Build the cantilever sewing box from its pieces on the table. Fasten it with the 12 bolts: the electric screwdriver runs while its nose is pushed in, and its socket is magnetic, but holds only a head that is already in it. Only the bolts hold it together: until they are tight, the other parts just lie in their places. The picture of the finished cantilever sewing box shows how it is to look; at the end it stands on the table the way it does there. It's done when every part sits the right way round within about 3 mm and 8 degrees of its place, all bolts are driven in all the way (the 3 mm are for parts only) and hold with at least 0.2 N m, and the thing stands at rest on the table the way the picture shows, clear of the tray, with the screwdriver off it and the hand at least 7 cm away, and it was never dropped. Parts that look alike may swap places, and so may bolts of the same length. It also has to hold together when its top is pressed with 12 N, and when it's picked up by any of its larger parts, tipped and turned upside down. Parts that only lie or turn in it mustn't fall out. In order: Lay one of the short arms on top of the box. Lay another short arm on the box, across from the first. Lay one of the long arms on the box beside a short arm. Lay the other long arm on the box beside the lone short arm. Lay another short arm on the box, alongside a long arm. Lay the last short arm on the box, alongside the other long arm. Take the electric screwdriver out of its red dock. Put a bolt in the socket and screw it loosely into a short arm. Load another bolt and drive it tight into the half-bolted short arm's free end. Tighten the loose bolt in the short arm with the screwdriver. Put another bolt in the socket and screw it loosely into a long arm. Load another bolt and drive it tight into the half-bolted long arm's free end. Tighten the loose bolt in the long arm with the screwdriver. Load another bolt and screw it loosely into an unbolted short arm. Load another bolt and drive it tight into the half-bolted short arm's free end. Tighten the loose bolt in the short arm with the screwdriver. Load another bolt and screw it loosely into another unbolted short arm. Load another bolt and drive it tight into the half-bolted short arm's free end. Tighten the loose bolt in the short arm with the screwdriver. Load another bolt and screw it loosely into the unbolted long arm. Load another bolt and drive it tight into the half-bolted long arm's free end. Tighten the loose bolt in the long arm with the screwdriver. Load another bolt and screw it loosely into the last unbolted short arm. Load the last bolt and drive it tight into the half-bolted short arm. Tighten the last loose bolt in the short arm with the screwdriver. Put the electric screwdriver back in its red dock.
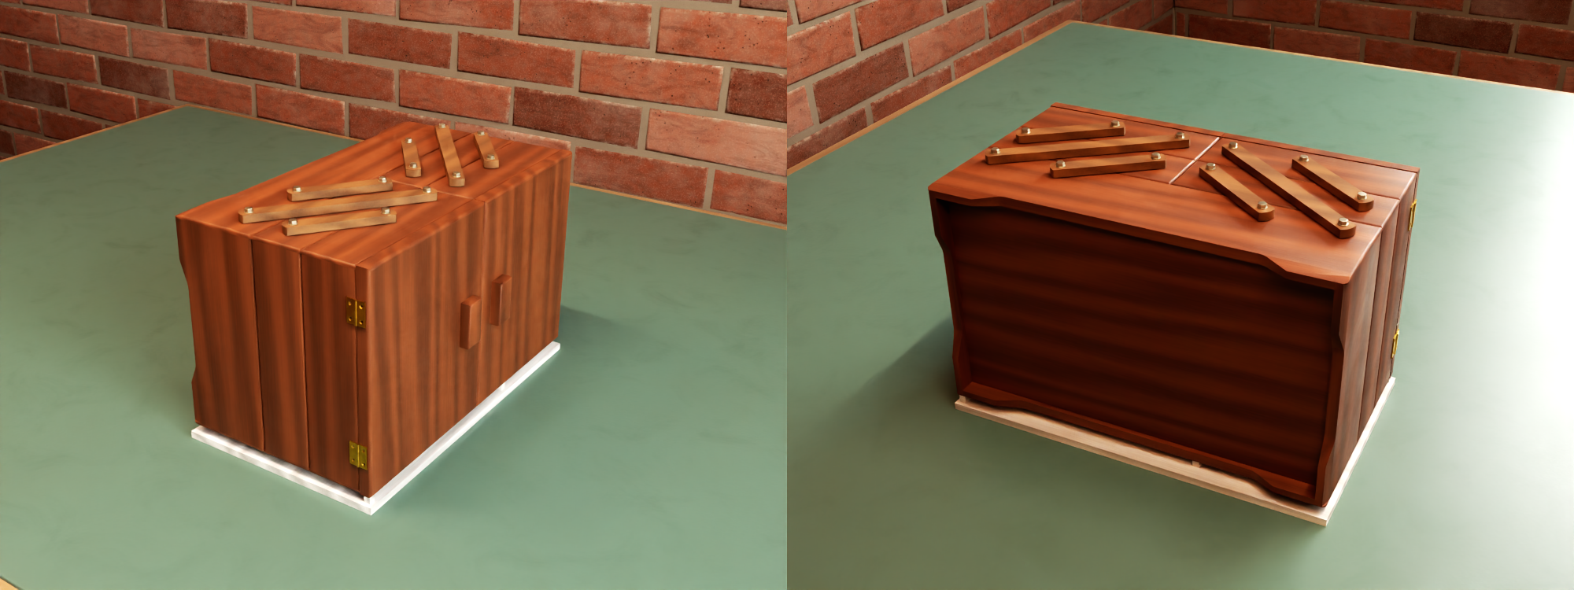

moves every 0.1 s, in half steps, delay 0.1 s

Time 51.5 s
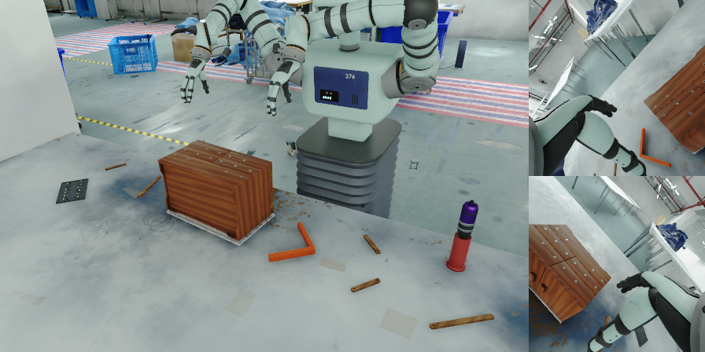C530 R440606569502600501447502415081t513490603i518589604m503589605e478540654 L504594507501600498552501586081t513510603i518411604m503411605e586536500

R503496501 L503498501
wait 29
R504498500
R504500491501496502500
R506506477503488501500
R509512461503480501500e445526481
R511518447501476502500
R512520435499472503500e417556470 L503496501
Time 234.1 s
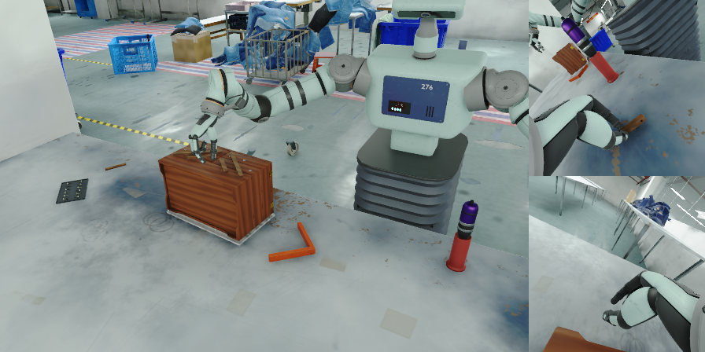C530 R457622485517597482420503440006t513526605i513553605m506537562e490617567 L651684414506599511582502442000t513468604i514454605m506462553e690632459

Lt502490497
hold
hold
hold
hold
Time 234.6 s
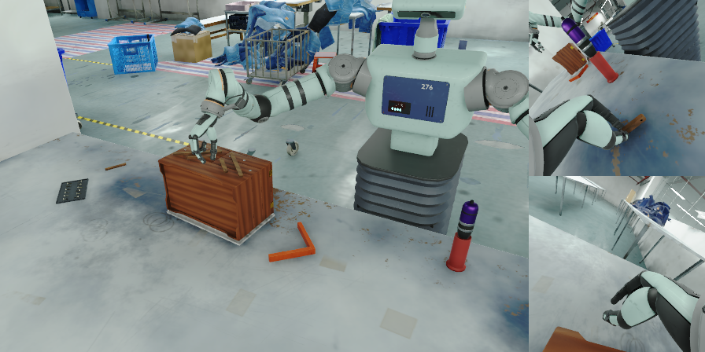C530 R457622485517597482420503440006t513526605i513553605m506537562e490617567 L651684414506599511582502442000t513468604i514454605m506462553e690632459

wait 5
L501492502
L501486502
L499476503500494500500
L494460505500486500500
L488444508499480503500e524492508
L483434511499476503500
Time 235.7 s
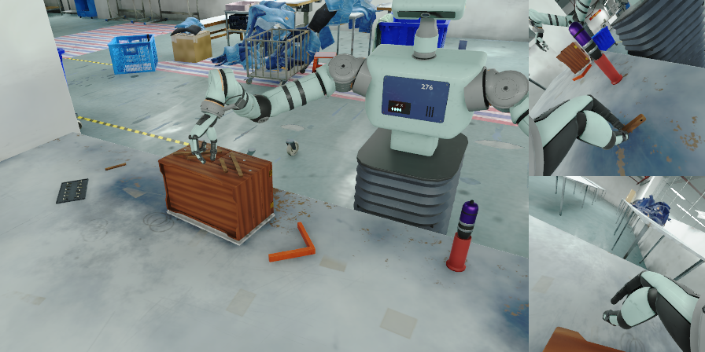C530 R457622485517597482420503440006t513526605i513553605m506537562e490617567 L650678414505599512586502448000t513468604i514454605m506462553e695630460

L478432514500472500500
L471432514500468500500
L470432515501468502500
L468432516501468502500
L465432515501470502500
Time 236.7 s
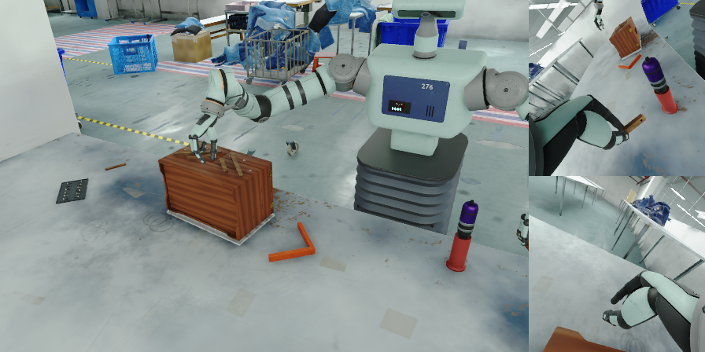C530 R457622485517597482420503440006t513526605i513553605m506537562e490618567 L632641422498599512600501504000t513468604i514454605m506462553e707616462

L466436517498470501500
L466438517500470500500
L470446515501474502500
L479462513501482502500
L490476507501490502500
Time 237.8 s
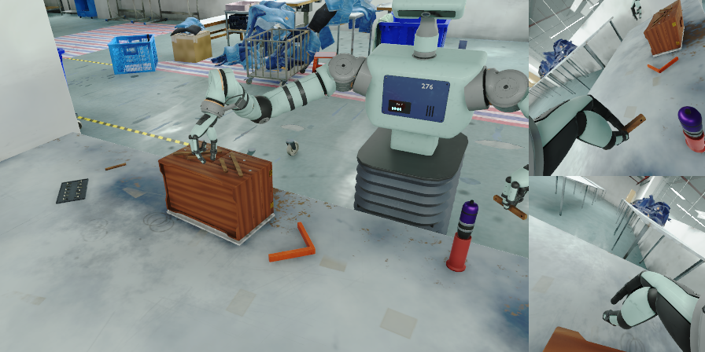C530 R457622485517597482420503440006t513526605i513553605m506537562e490618567 L622624426495599511594501533000t513468604i514454605m506462553e708606459

B500492500
B500486500
B500479500
B500472500
B500466500
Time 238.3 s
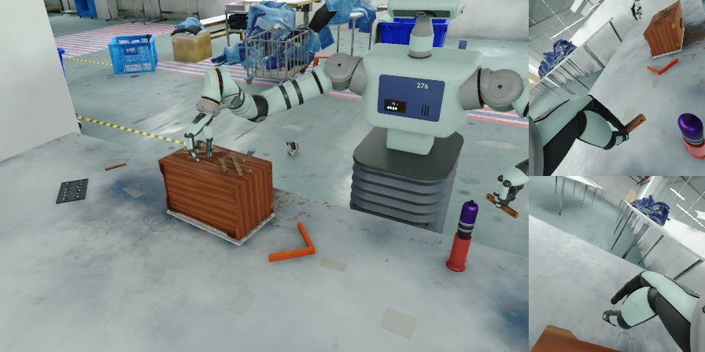C530 R451622489517597482420502440006t513526605i513553605m506537562e482618572 L616624429494599511594502533000t513468604i514454605m506462553e699606464

B499461500
B499455500
L500496504 B500449500
B500445500
B500441500
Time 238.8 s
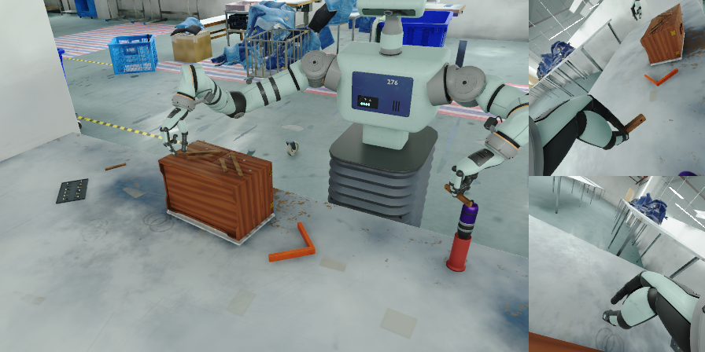C530 R430622502517597482420502440006t513526605i513553605m506537562e460618585 L595624442494599511594502533000t513468604i514454605m506462553e677606477

B500437500
B499434501
B499432501
B499431500
B499429500
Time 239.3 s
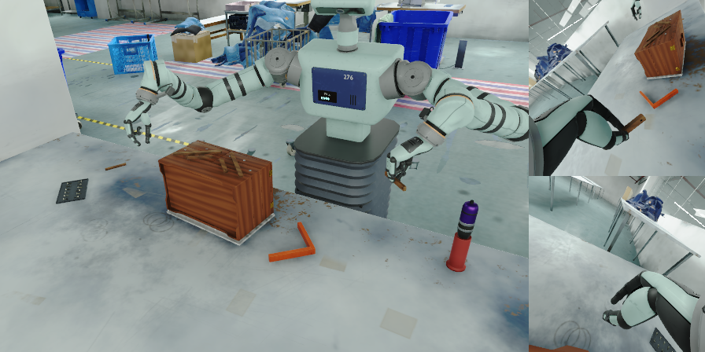C530 R399622521517597482420502439006t513526605i513553605m506537562e429618604 L564624461494599511594502533000t513468604i514454605m506462553e646606497

B500429500
B500429500
B499430500
B499431500
B500434500
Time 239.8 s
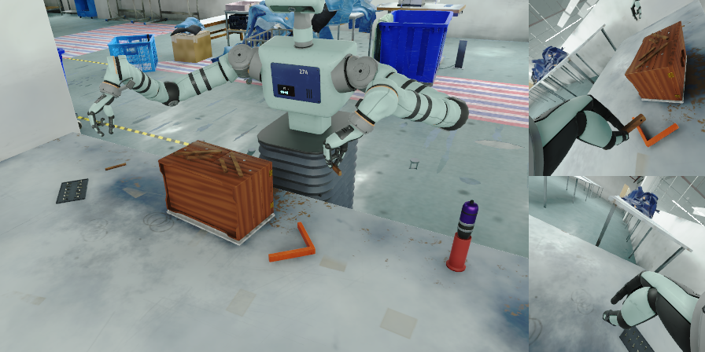C530 R365622541517597482421503439006t513526605i513553605m506537562e395618625 L530624482495599511594501533000t513468604i514454605m506462553e613606517

B500436500
B500440500
B500444501
B499449501
B499453500
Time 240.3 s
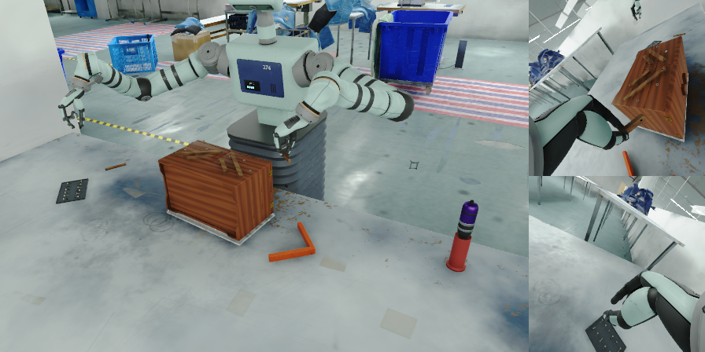C530 R336622558517597482421503439006t513526605i513553605m506537562e367618641 L501624499495599511594501533000t513468604i514454605m506462553e585606534

L505498502498500501500 B500459500
B500465500
B500471500
B500477500
B500483500
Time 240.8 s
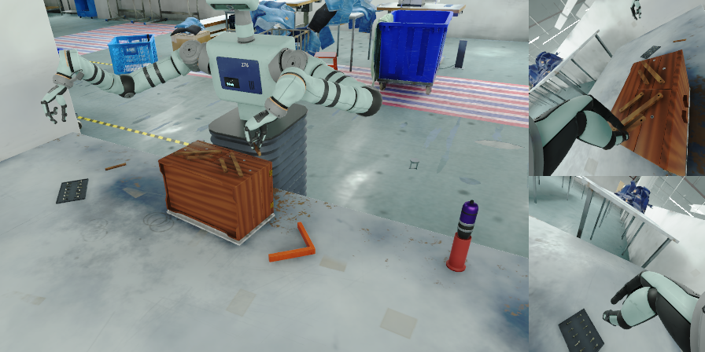C530 R319622569517597482421503439006t513526605i513553605m506537562e352618651 L484624510495599510594502533000t513468604i514454605m506462553e570606544

B500490500
hold
hold
hold
hold
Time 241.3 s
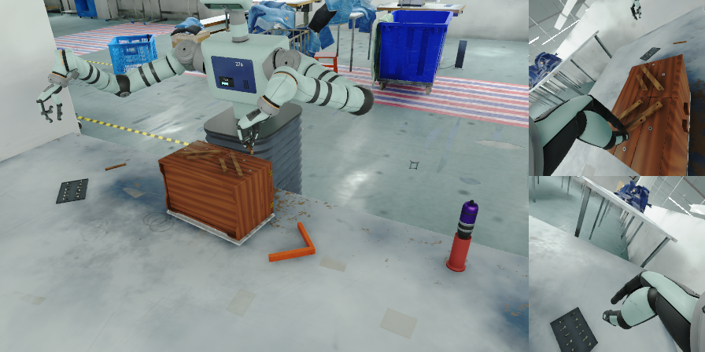C530 R316622570517597482421503439006t513526605i513553605m506537562e349618652 L481624511494599510594502533000t513468604i514454605m506462553e567606545

hold
hold
hold
hold
hold
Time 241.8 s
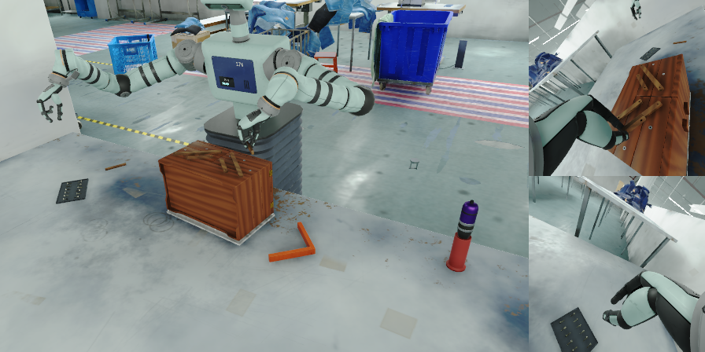C530 R316622571517597482421503439006t513526605i513553605m506537562e349618652 L481624511495599510594502533000t513468604i514454605m506462553e567606545

hold
hold
hold
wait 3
L501500502
L501512502
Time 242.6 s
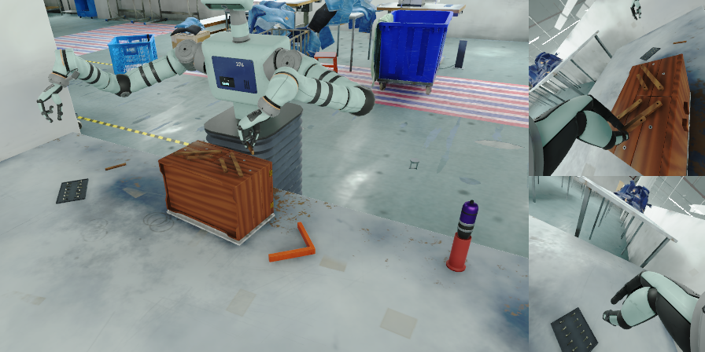C530 R316622570517597482421503439006t513526605i513553605m506537562e349618652 L481625511494599510594502533000t513468604i514454605m506462553e567606545

L501524502
L499534503
L499536503
L501526502
L501512502
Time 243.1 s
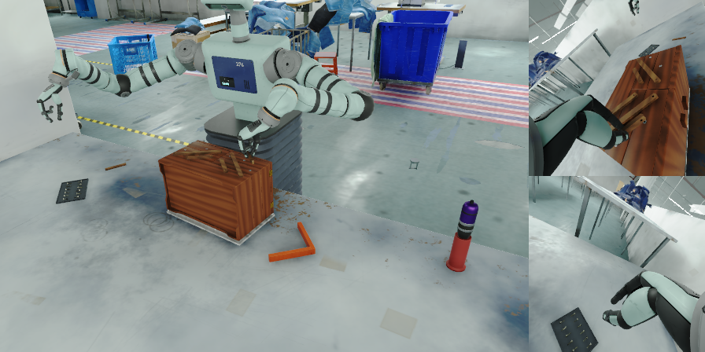C530 R316622570517597482421503439006t513526605i513553605m506537562e349618652 L481633511494599510594502533000t513468604i514454605m506462553e568611546

L501504502
hold
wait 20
Lt501489496
hold
hold
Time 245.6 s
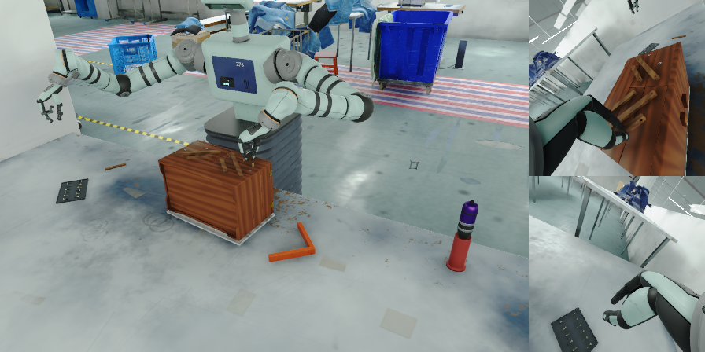C530 R316622570517597482421503439006t513526605i513553605m506537562e349618652 L481634511494599510594502533000t513468604i514454605m506462553e568612547

hold
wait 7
Lt502490497i502509497
L502500504499500498500t501492497i501508497
L503502505i501507498
L504504504497500499500t501493498i501507498
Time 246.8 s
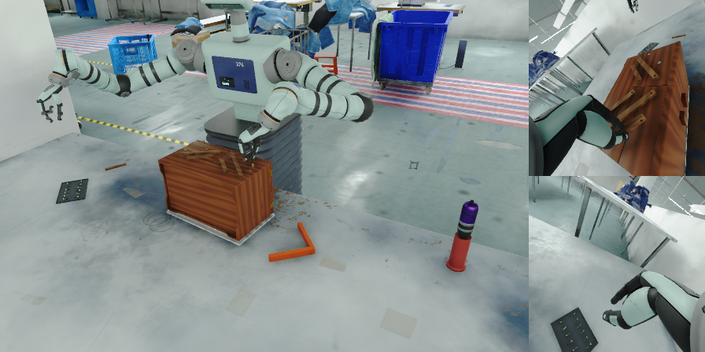C530 R316622570517597482421503439006t513526605i513553605m506537562e349618652 L481635512495599510594501533000t513468604i514454605m506462553e568612547

L504508503t501494498i501506498
L502510504m500500501
L501508502
L501502502
Lt501495498m500500501
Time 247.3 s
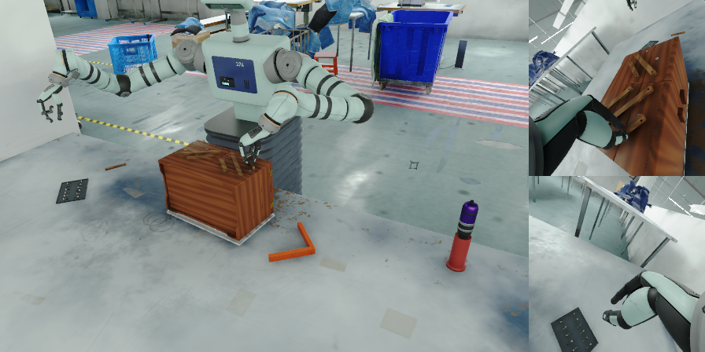C530 R316622570517597482421503439006t513526605i513553605m506537562e349618652 L481637512495599509594501533000t513468604i514454605m506462554e568613547

Li501505498
hold
Lm500500501
L501498502
Lt501495499
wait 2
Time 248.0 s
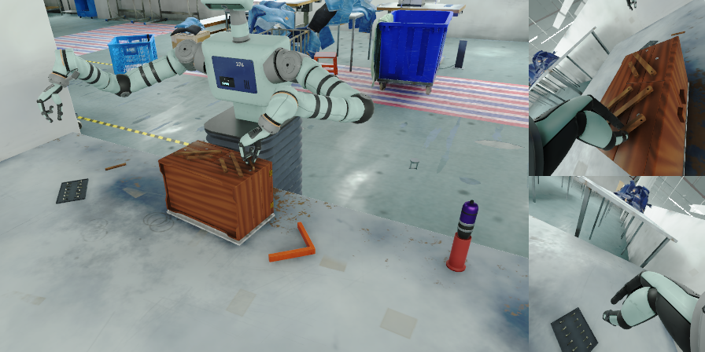C530 R316622570517597482421503439006t513526605i513553605m506537562e349618652 L481637512496599509594501533000t513468604i514453605m506462555e568613547

hold
hold
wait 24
L502496504i500504499
Lt500498500i500502500
Lt500501500i500499500
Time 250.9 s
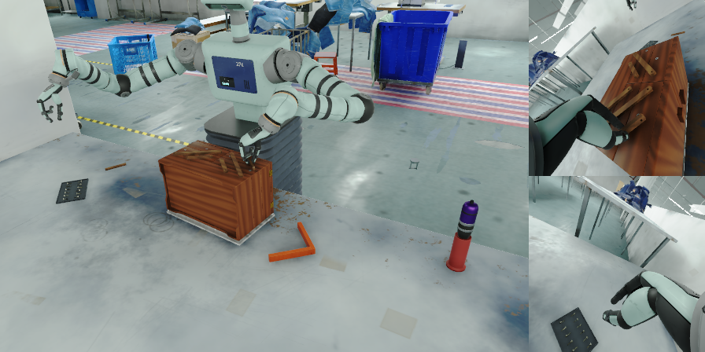C530 R316622570517597482421503439006t513526605i513553605m506537562e349618652 L482637512496599509594501533000t513468604i513453606m506462555e568613548

hold
Lt500502500i500498500
Lt500503500i500498500
Lt500504500i499496500
Lm500500502
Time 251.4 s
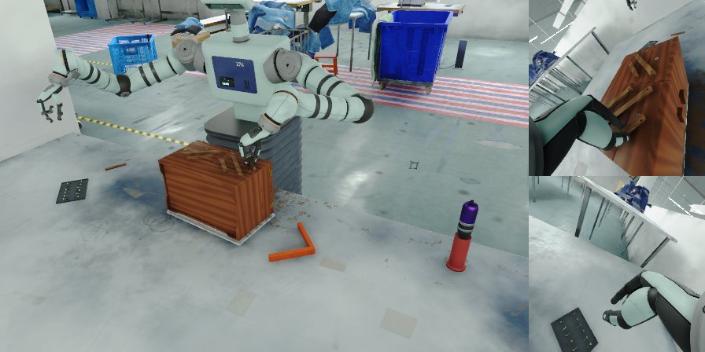C530 R316622570517597482421503439006t513526605i513553605m506537562e349618652 L482637512496599509594501533002t513471604i513450606m506462555e568613548

Lm500501503
Lm500500503
Li500499500
Lm500500502
Lt500501500
Lm499500502
hold
Lm500500502
L498496501
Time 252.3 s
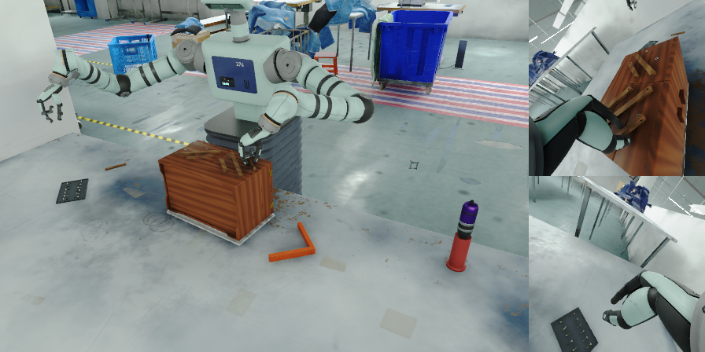C530 R316622570517597482421503439006t513526605i513553605m506537562e349618652 L482637512496599509594501533006t512474604i513447606m505463560e568613548

L496496500
L493494499m500500501
L493492499
L491492500
L491494500
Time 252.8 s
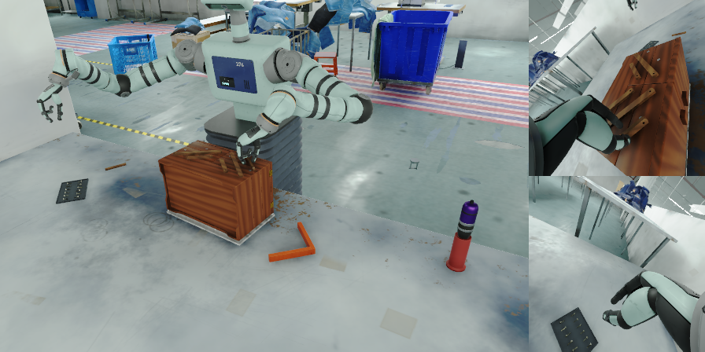C530 R316622570517597482421503439006t513526605i513553605m506537562e349618652 L480636511496599509594501533006t512474604i513447606m505463562e566613546

L496490500
L501484502
L504486503
hold
hold
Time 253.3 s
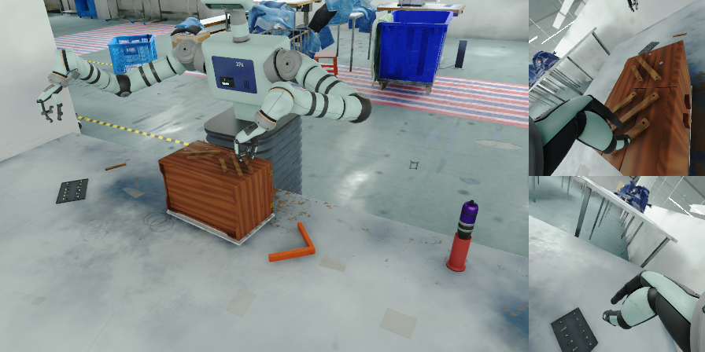C530 R316622570517597482421503439006t513526605i513553605m506537562e349618652 L479634511496599509594501533006t512474604i513447606m505463562e566612545

hold
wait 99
R503500505500498500500t500501500 L503494496500498500500
R507508510500492500500t500506499i500496499m500500499 L504492487500494500500
R512518519501484502500m500500497 L507488470501486502500
R517530530499474503500t500506498i500496499 L511482454502476504500
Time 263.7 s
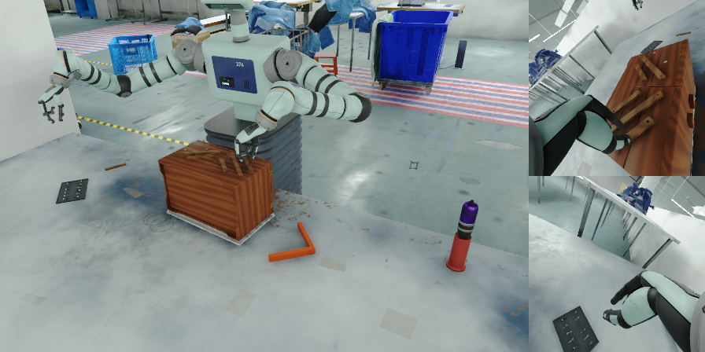C530 R318625572517597483425502434001t513530604i513550604m506537561e350620655 L480633507495599509592501539006t512474604i513447606m505463562e565611545

R521538537499468503500i500497500m500500497 L513478442504470504500e486498489
R522542540501466502500m500500497 L514478435504468504500
R524542539501464502500i500499500 L515476432504468504500
R526544538501464502500t500501500i500499499m500500498 L515476432504468503500
R526546538501464502500t500495502i500503501m499501503 L513476433504466503500
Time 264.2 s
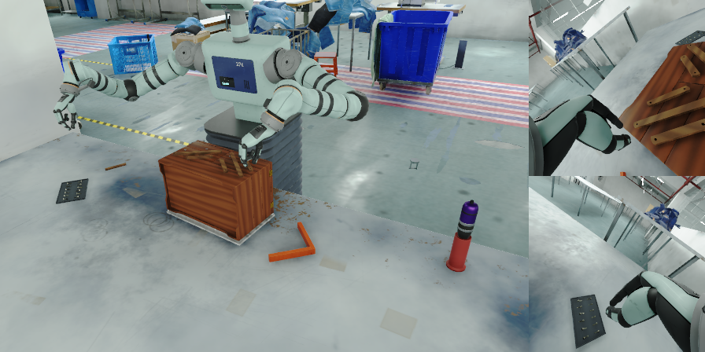C530 R324637583519598489450500414000t513533603i514547604m506537557e353629667 L483628489488598512577502564006t512474604i513447606m505463562e561608541

R526546538501464502500e520534526 L512474431504466504500
R525546537501464502500i500502501m500500503 L512476434504468504500
R521546534501464502500i500501500m500500502 L511478436502468504500
R521546534501464502500 L510482448501474502500
R522546536503464501500m500500501 L509486464501482502500
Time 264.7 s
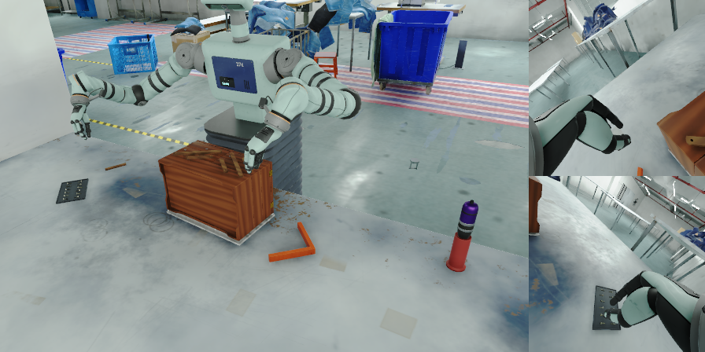C530 R330650593519598496482499402003t513529605i514550605m505537561e358637675 L486622470481597512555500583006t512474604i513447606m505463562e554605536

R522546536501464502500m500500501 L506490481501488502500
R523548533501464502500e520524508
R525550532501464502500m500499501 L501496502
R523550533502464504500
R521550532502464504500
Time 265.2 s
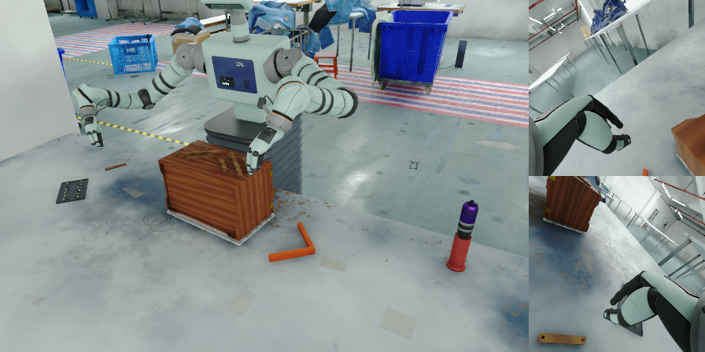C530 R336665602516599503517500401003t513528605i514550605m505537562e363643680 L486621467479597512551500586006t512474604i513447606m505463562e553604536

R520550530501464502500
R520552526501464502500
R518552522501466502500e513518491
R513546518501474502500
R508538512501482502500
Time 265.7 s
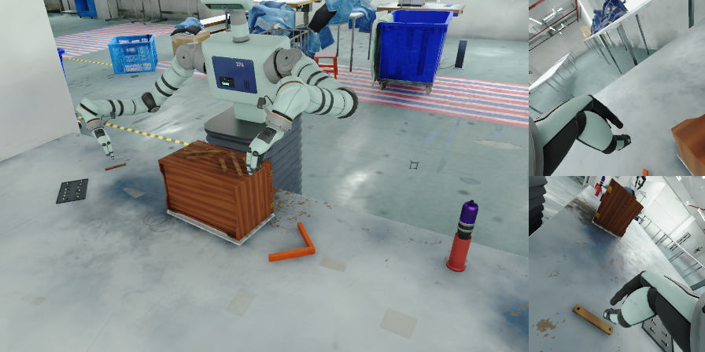C530 R340680608513599508547501412003t513528605i514550605m505537562e367647680 L486621467479597512551500586006t512474604i513447606m505463562e553604536

R504528507501488502500
R502516504
R501506502
hold
hold
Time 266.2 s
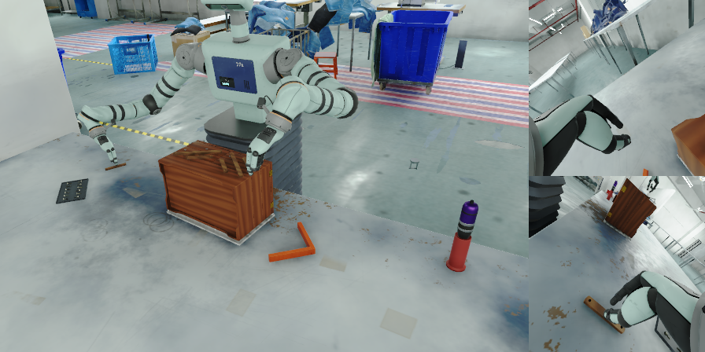C530 R341684609512599509551501414003t513528605i514550605m505537562e368648679 L486621467479597512551500586006t512474604i513447606m505463562e553604536

hold
hold
hold
hold
R501498502
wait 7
R501498502501500502500
R502500499510498506500
R502504495520496513500
R502508495517496512500
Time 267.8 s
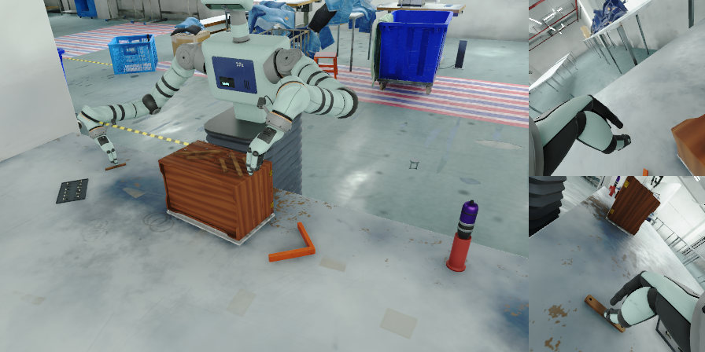C530 R340685609507598516552511416003t513528605i514550605m505537562e367647677 L486621468479597512551500586006t512474604i513447606m505463562e553604536

R502508499510498506500
R503506501
R501504502
R501502502
hold
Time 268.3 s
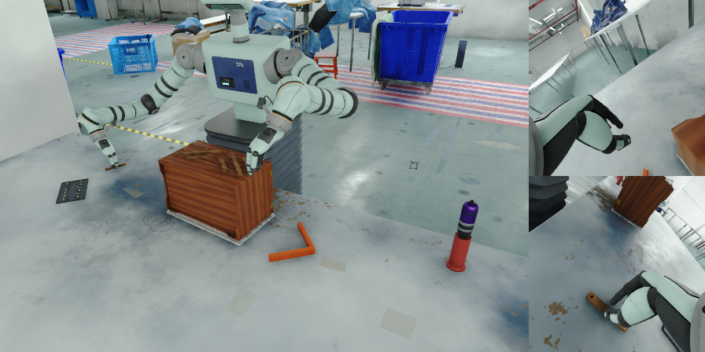C530 R340687609504598521553516417003t513528605i514550605m505537562e367647676 L486621468479597512551500586006t512474604i513447606m505463562e553604536

hold
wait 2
L501496502
R500500504
R499500507
R497500508
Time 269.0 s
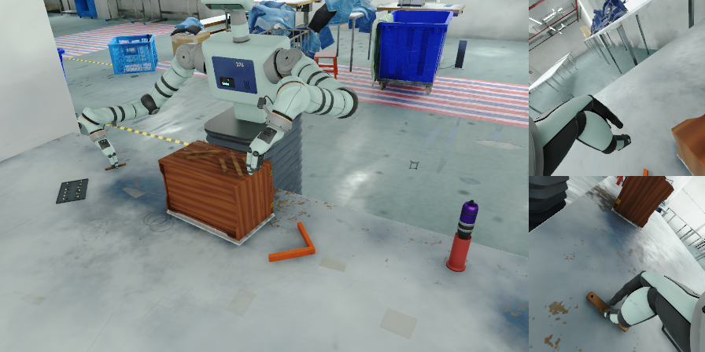C530 R340688609504598521553516417002t513529604i514550605m505537562e367647677 L486621467479597512551500586006t512474604i513447606m505463562e553604536

R496500509
R494500510
R495498512
R495498512
R496498509i499500501
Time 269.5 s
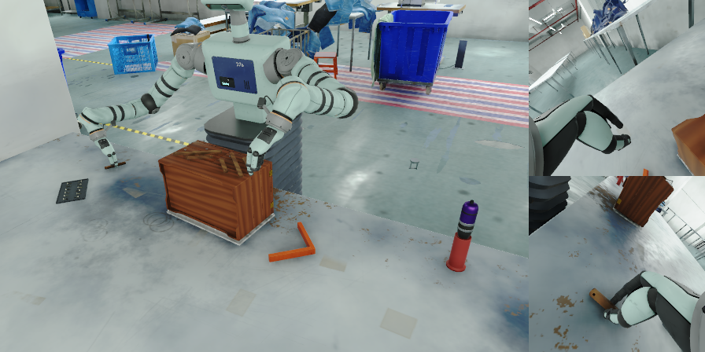C530 R339688611504598521553516416003t513528605i514550605m505537562e367647678 L486621467479597512551500586006t512474604i513447606m505463562e553604536

R497496508496500497500
R498498505490502494500t500505500i500496500
R497500504481504489500i501493500e515514499
R500498504481502489500t500505500i501493500
hold
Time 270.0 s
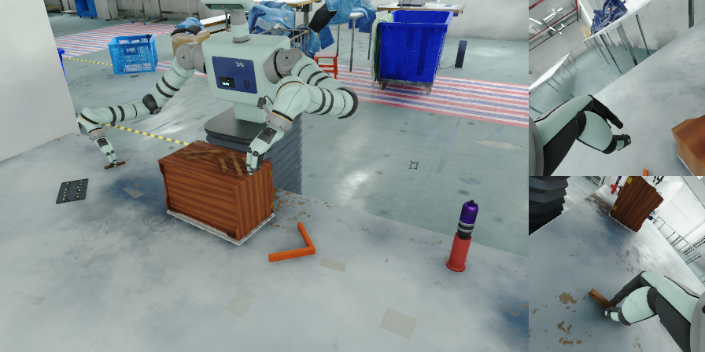C530 R338688612511599510552503415000t513531605i513547606m505536562e369649679 L486621467479597512551500586006t512474604i513447606m505463562e553604536

R501498502t501505498i501495497
Rt501509496i502491496m500500498
Rt501512495i502489495m500500497
R503494501
R503490501m500500497
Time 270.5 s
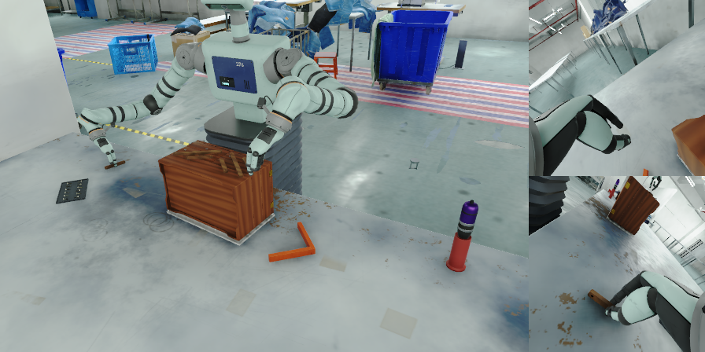C530 R338688612511599509552502415000t513533604i514546605m505537560e369649679 L486621467479597512551500586006t512474604i513447606m505463562e553604536

R501486502m500500497
R500486500
Rm500500497
R501496502
Rt502510497m500500498
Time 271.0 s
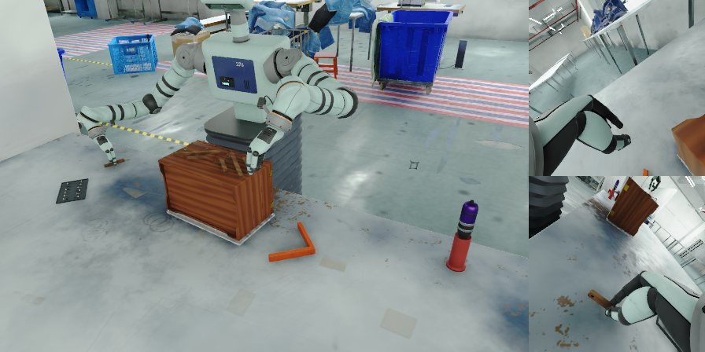C530 R338686612511599509552502415000t513533604i514546605m505537556e368648680 L486621467479597512551500586006t512474604i513447606m505463562e553604536

Rm500500498
hold
Rm500501498
hold
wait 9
R501492502
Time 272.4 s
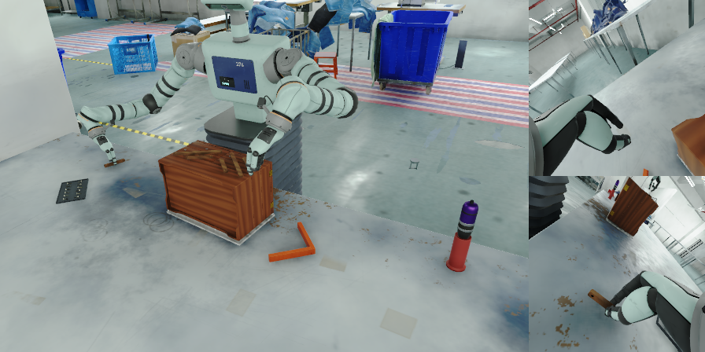C530 R338686612511599509552502415000t513532604i514546605m505538553e368648680 L486621467479597512551500586006t512474604i513447606m505463562e553604536

R503486501
R508478498500502500500
R513468496500504500500
R520462490500504500500
R526462485500506500500t502511496
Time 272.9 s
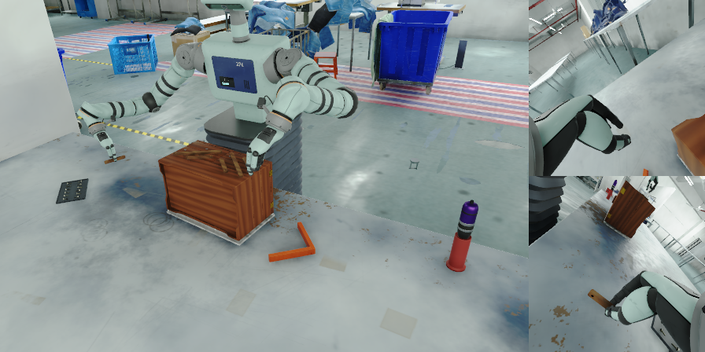C530 R341679610511599509550503414000t513532604i514546605m505538553e367646682 L486621467479597512551500586006t512474604i513447606m505463562e553604536

R530462479499506498500e500500496
R533464477497506499500
R537464475498506501500
R538464474500506500500
R538466474499506498500
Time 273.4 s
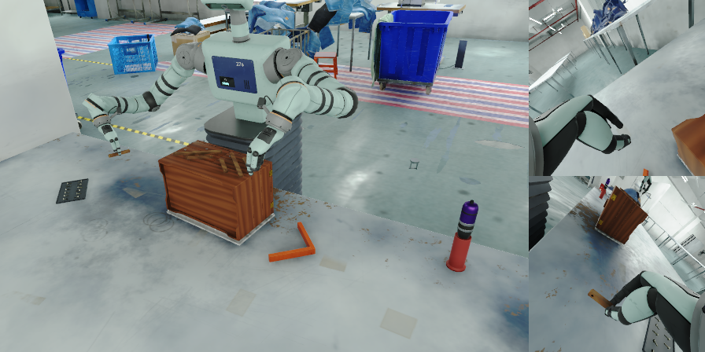C530 R350670603511599508545503411000t513533604i514546605m505538553e366645681 L486621467479597512551500586006t512474604i513447606m505463562e553604536

R538468474499508498500
R539468471499508498500e496502482
R541468470499506498500
R543468470500506500500
R545466469500506500500
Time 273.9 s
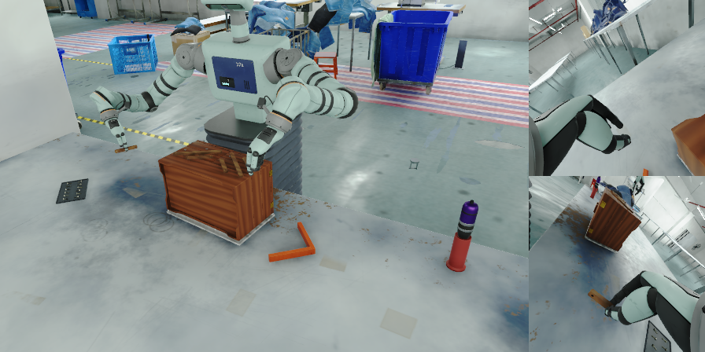C530 R362662595512599508539503408000t513533604i514546605m505538553e364644677 L486621467479597512551500586006t512474604i513447606m505463562e553604536

R544468471499508498500e497500472
R544468471497508499500
R543470470498506501500
R543472470500506500500
R546472470499508498500e495496462
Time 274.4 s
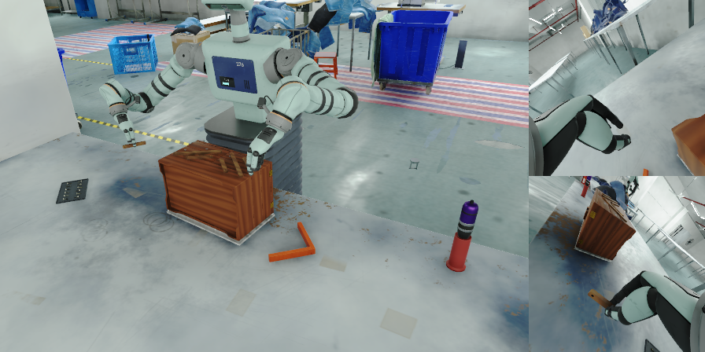C530 R374654586512599507532503405000t513533604i514546605m505538553e362643669 L486621467479597512551500586006t512474604i513447606m505463562e553604536

R546470470499508498500
R544470471500506500500
R543472470498506501500e500494455
R545472469497506499500
R546472470499506498500
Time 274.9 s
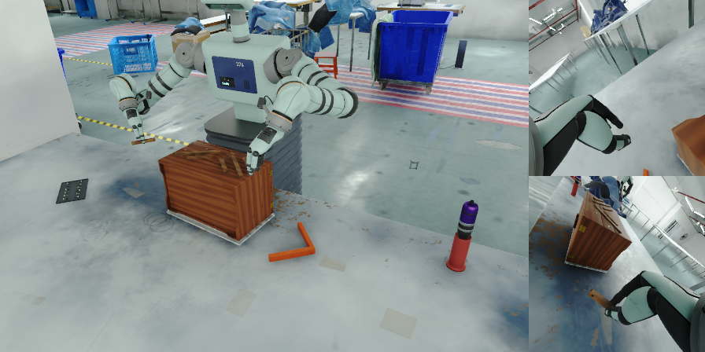C530 R386647577512599506526503403000t513533604i514546605m505538553e361640658 L486621467479597512551500586006t512474604i513447606m505463562e553604536

R544474471500508500500
R543474470500508500500e505492448
R544476471497506499500
R543476474497506499500
R542474472500506500500
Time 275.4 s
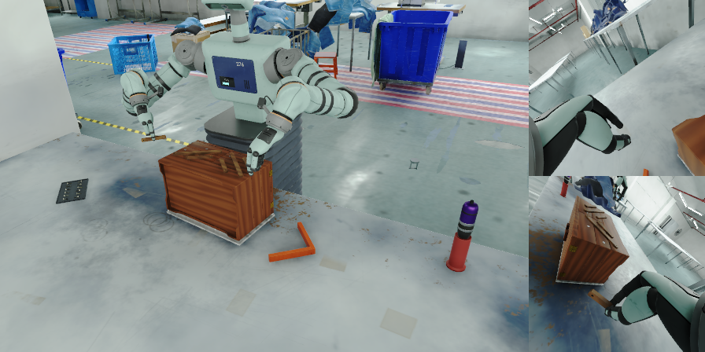C530 R398641568513599505519502402000t513533604i514546605m505538553e361637644 L486621467479597512551500586006t512474604i513447606m505463562e553604536

R542474472500506500500
R544476471499508498500e516488447
R544476471499508498500t503511496
R546476470498506501500
R546478470498506501500
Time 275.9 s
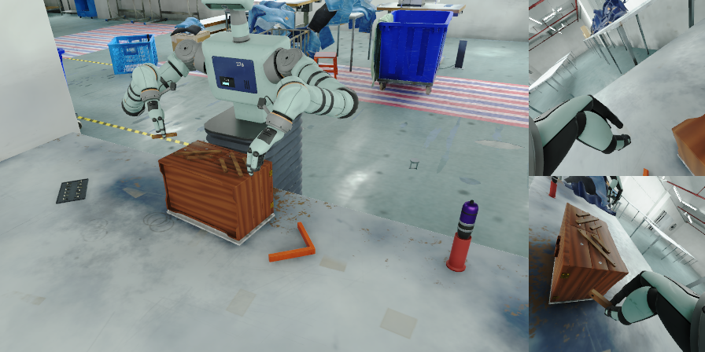C530 R411635559513599504512503401000t514533604i514546605m505538553e365631629 L486621467479597512551500586006t512474604i513447606m505463562e553604536

R544480471499506498500
R543480470499508498500t501510496e529488452
R545480469497508499500
R546482470498506501500
R546486470498506501500
